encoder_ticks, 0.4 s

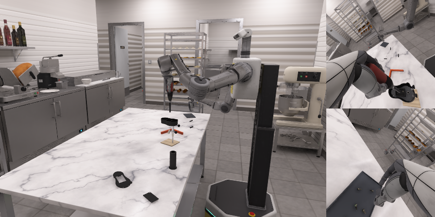R joints 9 16 18 91 -12 -77 45, 527 -582 806, 0 0 -100, 51 -86 0, 3, tips 17 37 122, 19 65 124, 7 47 80, -11 44 72. L joints 48 66 -23 118 109 -82 -25, 543 236 1157, -2 -2 -100, -10 100 -2, 29, tips 16 -32 133, 25 -77 135, 6 -78 135, -11 -72 131. Torso joints 803. Base. Camera 140 1751 1424, 28 -93 -24, -96 -29 0
2146,2234,2247,3086,1907,1169,2556,3,17,37,122,19,65,124,7,47,80,-11,44,72,2595,2802,1785,3394,3287,1115,1761,29,16,-32,133,25,-77,135,6,-78,135,-11,-72,131,803,0,0,2048

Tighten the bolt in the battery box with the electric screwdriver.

2146,2234,2248,3087,1908,1169,2556,3,17,36,122,18,65,124,7,47,80,-11,43,71,2588,2768,1759,3403,3261,1113,1715,14,19,-70,115,22,-50,126,6,-64,131,-11,-72,131,803,0,0,2048
